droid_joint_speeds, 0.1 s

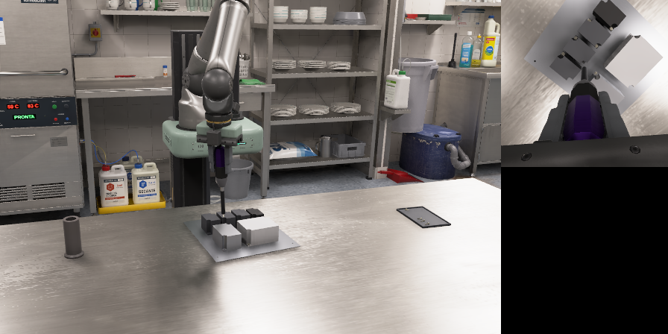R joints -18 35 -33 111 30 48 7, 500 -54 201, -7 6 -100, 64 77 0, 31. Torso joints 584. Base. Camera 1754 -410 595, -90 32 -29, 33 95 2

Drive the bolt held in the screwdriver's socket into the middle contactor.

[0.09, 0.16, 0.13, 0.05, 0.13, -0.21, -0.11, 1.00, 0.001, 0.000, 0.000, 0.00]
